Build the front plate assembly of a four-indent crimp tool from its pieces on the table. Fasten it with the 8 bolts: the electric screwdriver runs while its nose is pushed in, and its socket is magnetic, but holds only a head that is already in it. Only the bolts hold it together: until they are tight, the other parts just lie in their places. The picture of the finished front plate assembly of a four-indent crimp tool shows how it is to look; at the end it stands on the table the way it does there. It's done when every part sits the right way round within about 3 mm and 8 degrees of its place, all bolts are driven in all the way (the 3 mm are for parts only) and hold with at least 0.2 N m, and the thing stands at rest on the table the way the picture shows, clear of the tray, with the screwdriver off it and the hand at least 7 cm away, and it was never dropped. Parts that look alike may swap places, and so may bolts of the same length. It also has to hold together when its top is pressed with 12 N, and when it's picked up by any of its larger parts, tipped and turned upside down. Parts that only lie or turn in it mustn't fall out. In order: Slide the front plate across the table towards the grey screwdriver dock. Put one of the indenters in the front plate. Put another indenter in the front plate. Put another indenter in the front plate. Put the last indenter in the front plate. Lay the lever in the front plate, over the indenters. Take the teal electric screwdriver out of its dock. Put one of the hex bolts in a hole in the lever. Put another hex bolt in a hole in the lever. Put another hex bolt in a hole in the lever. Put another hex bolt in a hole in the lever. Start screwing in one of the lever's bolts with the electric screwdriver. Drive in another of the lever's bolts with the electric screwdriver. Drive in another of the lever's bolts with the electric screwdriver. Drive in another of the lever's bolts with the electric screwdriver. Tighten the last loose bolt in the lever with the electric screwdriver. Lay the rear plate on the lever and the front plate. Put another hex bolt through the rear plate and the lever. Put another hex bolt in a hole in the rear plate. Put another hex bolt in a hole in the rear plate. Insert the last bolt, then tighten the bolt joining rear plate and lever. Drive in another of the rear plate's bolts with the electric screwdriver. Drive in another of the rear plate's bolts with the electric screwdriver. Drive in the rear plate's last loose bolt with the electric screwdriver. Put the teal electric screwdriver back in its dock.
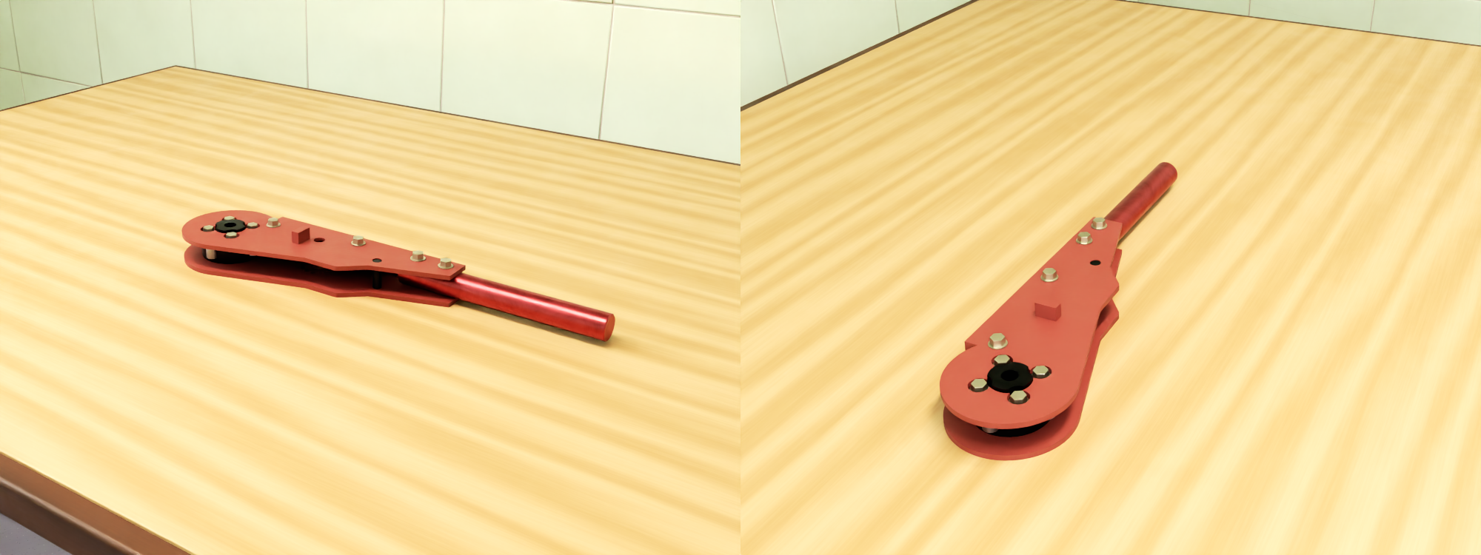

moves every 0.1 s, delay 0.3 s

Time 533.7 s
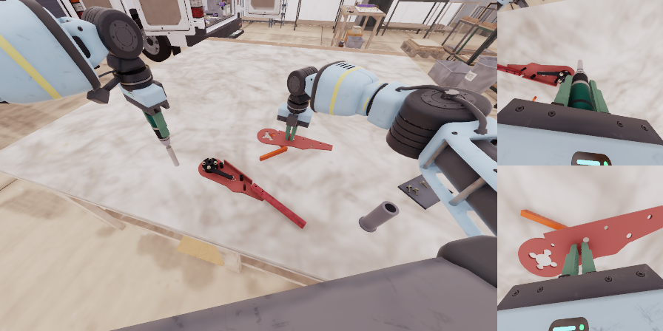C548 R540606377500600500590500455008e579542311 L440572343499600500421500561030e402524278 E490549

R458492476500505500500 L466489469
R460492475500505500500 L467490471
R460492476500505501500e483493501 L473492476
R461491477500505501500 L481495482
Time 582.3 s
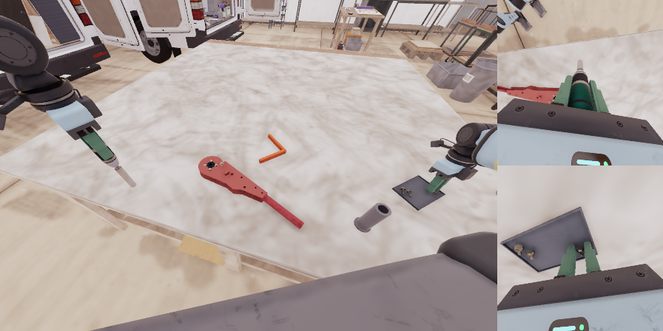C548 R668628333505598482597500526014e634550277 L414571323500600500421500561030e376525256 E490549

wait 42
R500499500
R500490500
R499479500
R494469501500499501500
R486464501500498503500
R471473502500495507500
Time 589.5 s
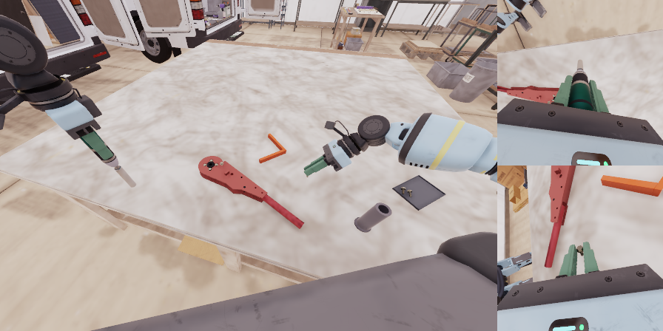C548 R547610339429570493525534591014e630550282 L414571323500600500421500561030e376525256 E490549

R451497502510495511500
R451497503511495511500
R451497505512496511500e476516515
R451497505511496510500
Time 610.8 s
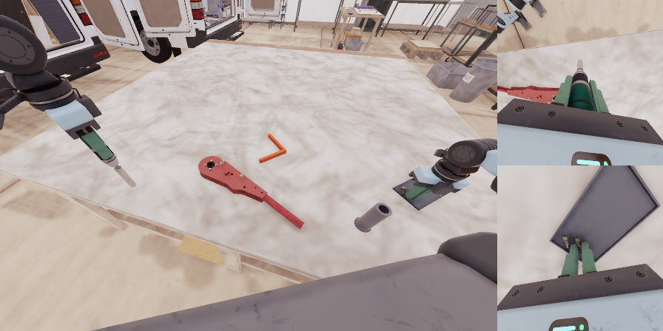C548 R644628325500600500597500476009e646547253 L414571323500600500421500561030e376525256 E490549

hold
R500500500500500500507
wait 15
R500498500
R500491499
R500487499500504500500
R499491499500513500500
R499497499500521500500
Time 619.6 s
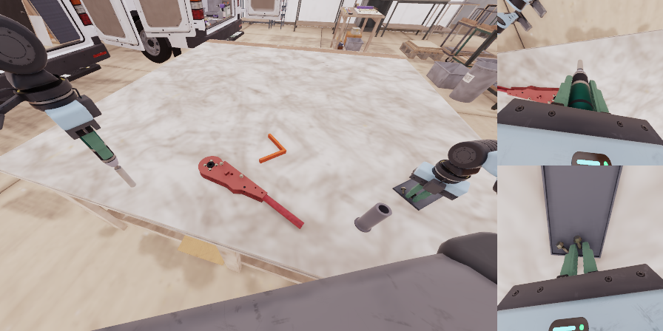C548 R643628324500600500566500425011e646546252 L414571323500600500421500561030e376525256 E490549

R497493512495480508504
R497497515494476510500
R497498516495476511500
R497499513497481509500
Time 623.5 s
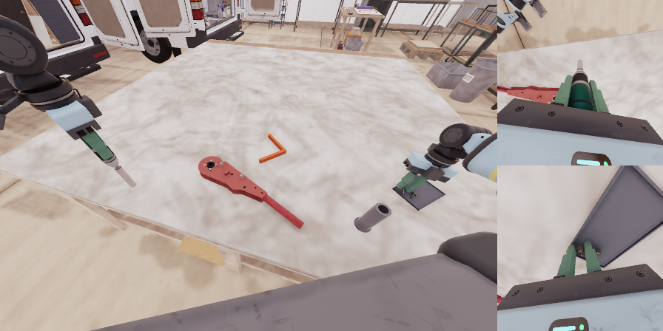C548 R642628333483598487591510460018e639555267 L414571323500600500421500561030e376525256 E490549

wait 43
R500498500
R500489500
R499477500500501500500
R493467500499503501500
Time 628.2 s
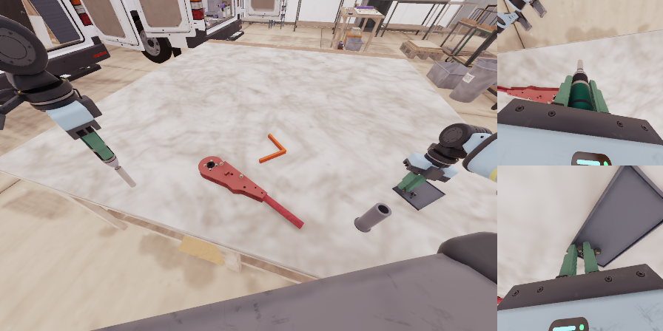C548 R641627333484598487591510460014e639555267 L414571323500600500421500561030e376525256 E490549

R486465500497507501500
R474475499493518501500
R463488498489529501500
R457497498486533501500
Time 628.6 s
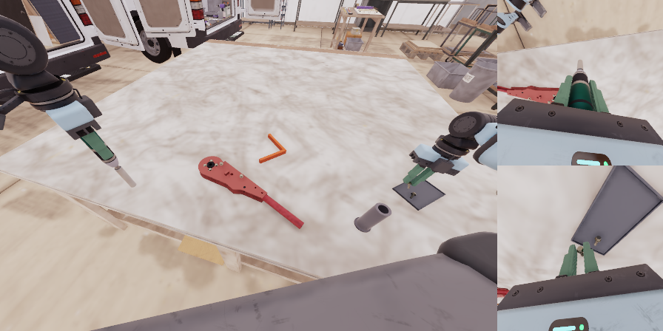C548 R638615334483598486589510455014e640552265 L414571323500600500421500561030e376525256 E490549

R454499499485533500500
R454499500484533499500
R454500500483533499500e492504513
R454500500483533498500
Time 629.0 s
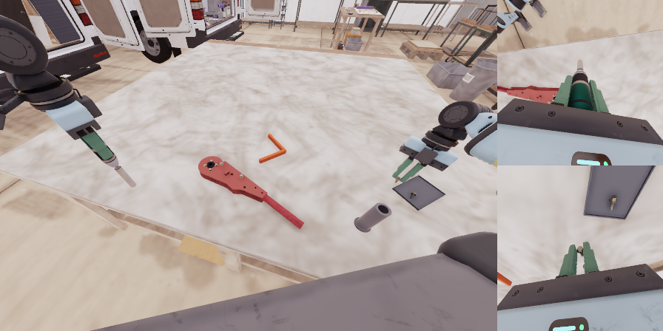C548 R623612333475595480564501423014e639552267 L414571323500600500421500561030e376525256 E490549

R454499499482532497500
R454498498481531497500
R453499498480531496500
R453499499479530495500
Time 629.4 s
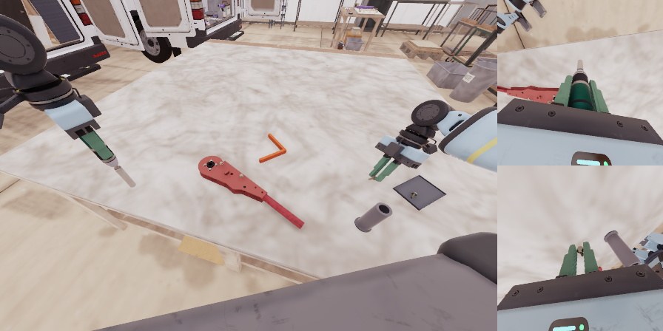C548 R603611333465589471521478405014e636554272 L414570322500600500421500561030e376525256 E490549

R453498498479529494500
R454498498478529493500
R454498498477528493500e486505515
R454498498476527493500
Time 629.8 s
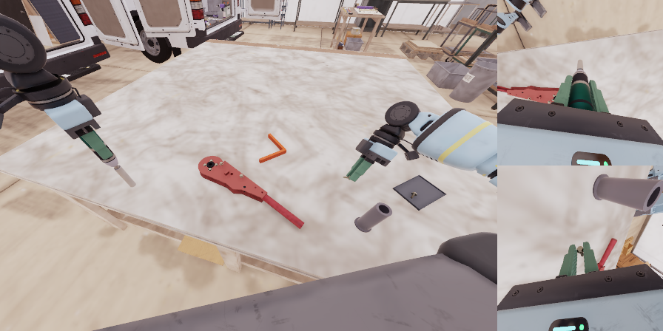C548 R580610332455581462472447420014e630559280 L414570322500600500421500561030e376525256 E490549

R454498499476527492500
R455499499475526491500
R456500499474525491500
R456500499474524490500e479505515
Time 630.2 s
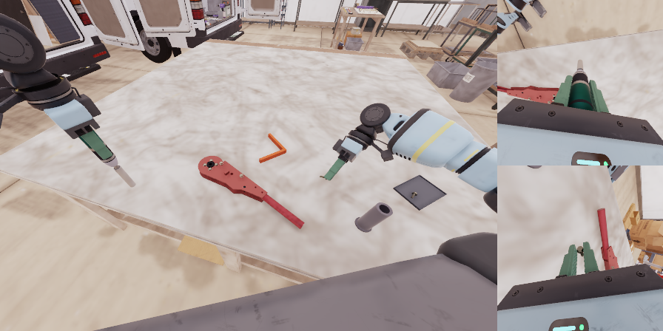C548 R560609332446572456439431461014e623561287 L414570322500600500421500561030e376525256 E490549

R456499498473522489500
R456498499473521489500
R456499500472521489500
R456497500472520488500
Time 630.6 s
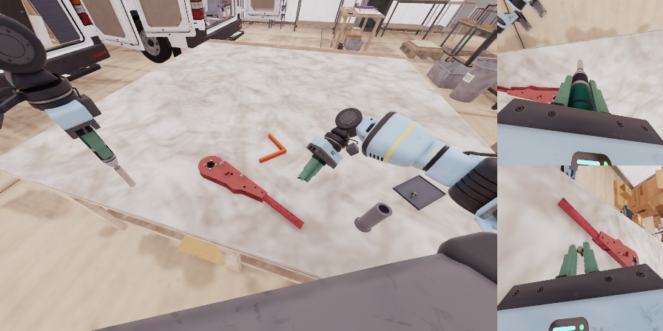C548 R543610332440563450425434506014e616565292 L414571323500600500421500561030e376525256 E490549

R455496499472519487500e474503514
R455497498472517487500
R458499498473515488500
R468504499479512491500
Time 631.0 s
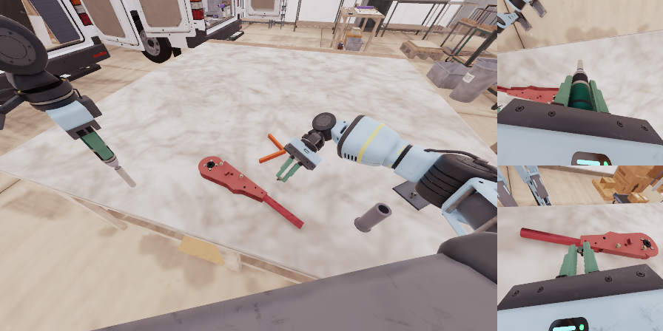C548 R522609331434550444426465557014e602568300 L414571323500600500421500561030e376525256 E490549

R479509500486508494500
R489513500493504497500
R496515500
R500510501
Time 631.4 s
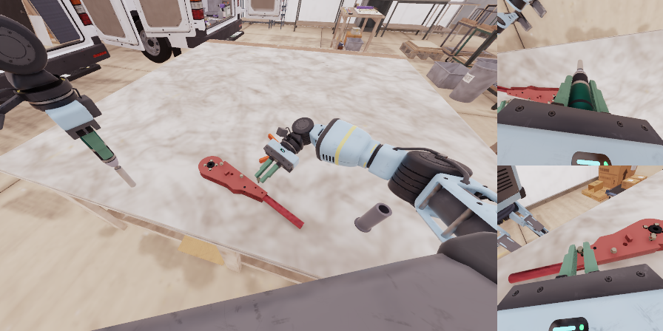C548 R508609331430542442434494575014e594570303 L414571323500600500421500561030e376525256 E490549

R501504500
R500500500500500500500
hold
R500500500
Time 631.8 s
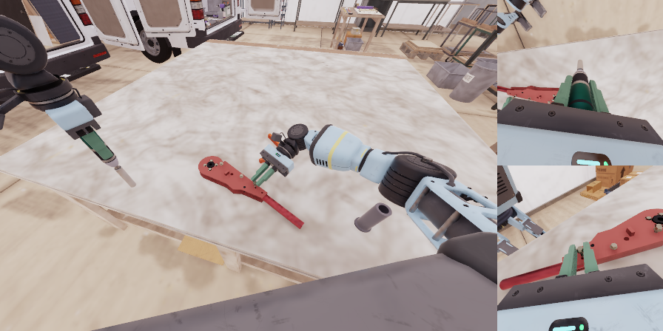C548 R506614331430540442436498576014e590573303 L414571323500600500421500561030e376525256 E490549

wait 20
R500502500
R500503500
R500504500
R501503500
R501502500
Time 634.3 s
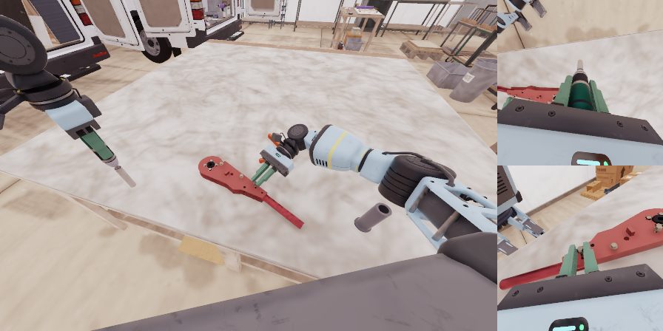C548 R506615331430540442436498577014e589573303 L414571323500600500421500561030e376525256 E490549

R501502500
R500502500
R500502500
R499503500
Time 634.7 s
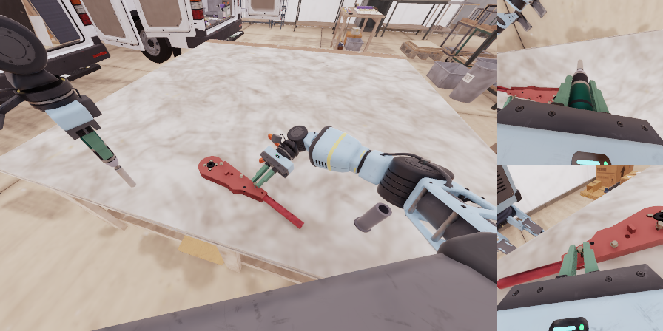C548 R507616331430540442436498577014e589574303 L414571323500600500421500561030e376525256 E490549

R499503500
R499503500
R500504500
R500504500e499499501
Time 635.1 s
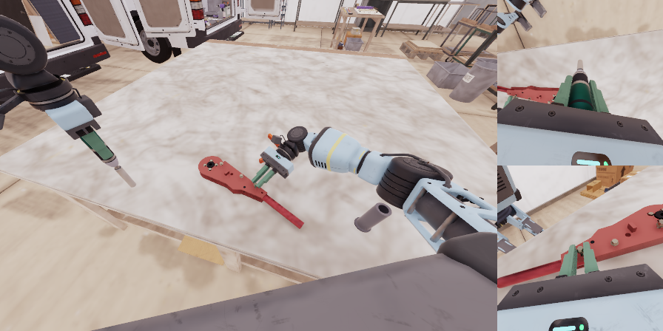C548 R507617331430540441436499576014e589574303 L414571323500600500421500561030e376525256 E490549

R500504500
hold
hold
hold
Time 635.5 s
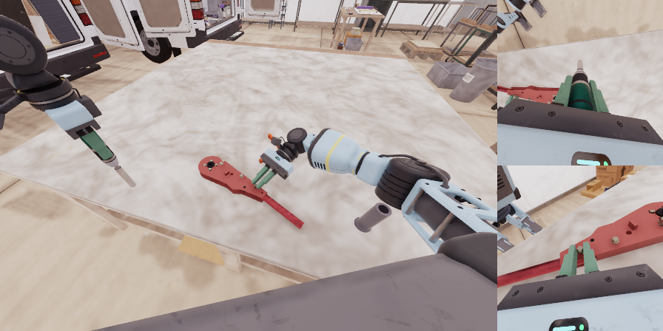C548 R507619331430540441436499576014e588574303 L414571323500600500421500561030e376525256 E490549

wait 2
R499500500500500500514
R499500500500500500506
R500500500
hold
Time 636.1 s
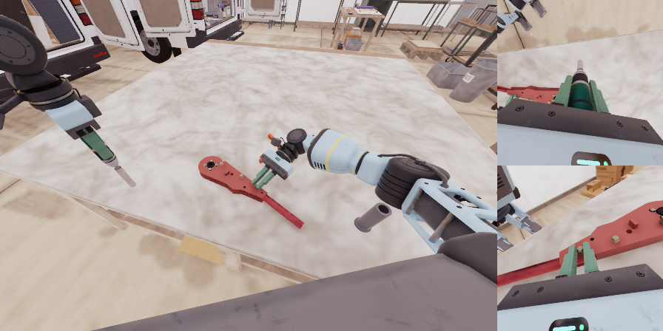C548 R507619331430540442436499576014e588574303 L414571323500600500421500561030e376525256 E490549

hold
hold
hold
hold
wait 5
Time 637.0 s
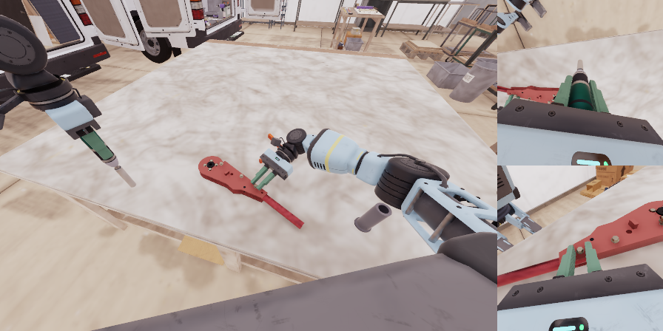C548 R507619331430540442436499576020e588574303 L414571323500600500421500561030e376525256 E490549

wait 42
R503494502
R507487506
R510478506501500500500
R510472503503499501500
R520477500511494505500
R536490499522488509500e529488493
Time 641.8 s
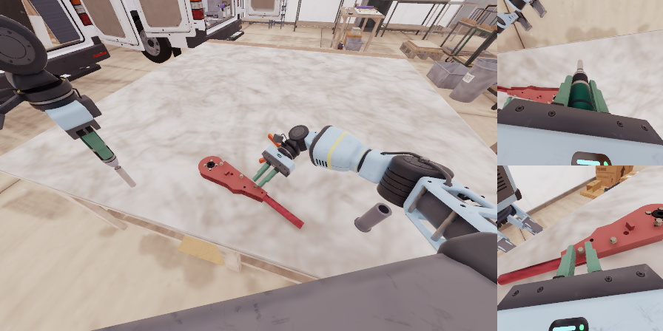C548 R509614333430541442436498576020e590572303 L414571323500600500421500561030e376525256 E490549

R547499498528485511500
R551500497529483511500
R551501497528482511500
R551503497528480510500
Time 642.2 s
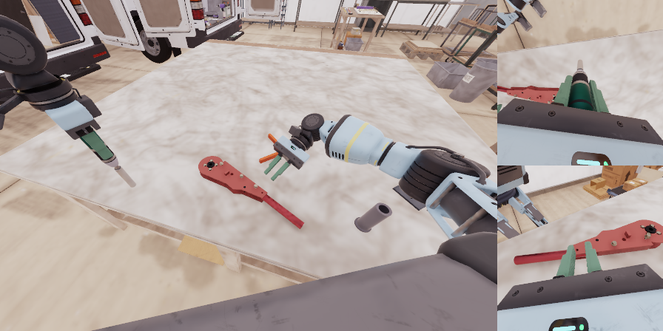C548 R520608333432548444428476566020e598568302 L414571322500600500421500561030e376525256 E490549

R552503497527479509500e529489482
R553501498526478509500
R554502498526477509500
R553503497526476508500
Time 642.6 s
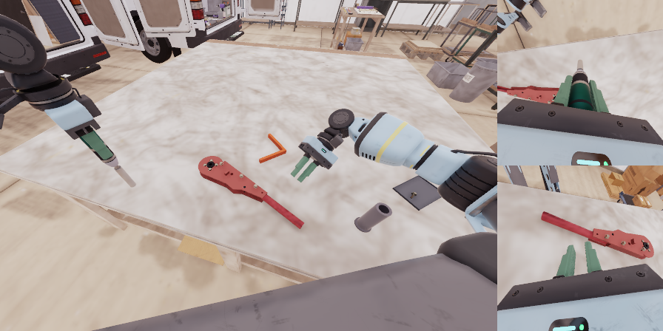C548 R542609331439561450422443526020e613565294 L414571322500600500421500561030e376525256 E490549

R552503497525475507500
R552503498524475507500
R552503499523474506500e518489482
R552503499522472505500
